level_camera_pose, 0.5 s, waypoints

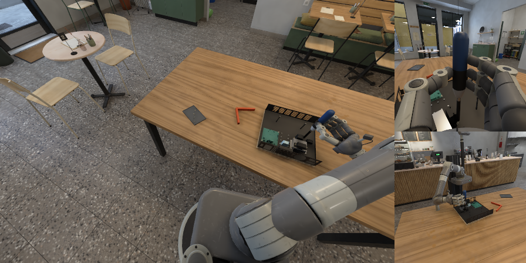R 625 604 453, -54 -12 83, 83 4 55, 26, tips 0 -26 176, 30 21 177, 0 23 177, -30 23 178. Base. Head 12 56. Camera 788, 0 83 56, 100 0 0
R656651363446488583583504555026t500500500i500500500m500500500r500500500 B500500500 E500500

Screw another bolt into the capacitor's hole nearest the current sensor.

R656649363446488583583504555011t500524491i500488496m500485495r500488496
